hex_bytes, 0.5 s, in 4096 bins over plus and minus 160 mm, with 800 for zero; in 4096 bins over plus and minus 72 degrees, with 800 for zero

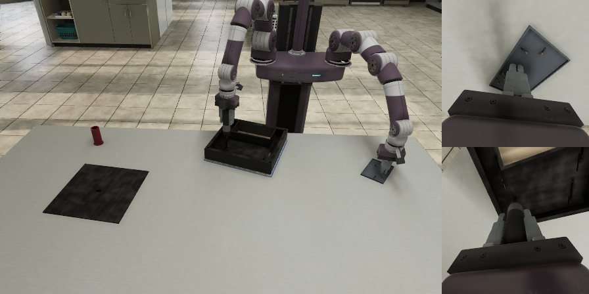R 27 704 1237, 0 100 0, 89 0 -47, 35. L 704 857 1079, 3 100 10, -96 0 29, 2. Base. Camera 877, 0 56 83, 100 0 0

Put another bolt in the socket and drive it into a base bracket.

8057FC80C8048027FEBC27CD805641800800800FFB800800800
